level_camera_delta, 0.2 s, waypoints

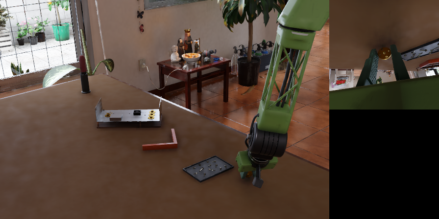R 242 713 1102, -8 83 56, -99 0 -14, 28. Base. Camera 725, -2 39 92, 100 4 0

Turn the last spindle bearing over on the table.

R501506495500500500499 B500500500
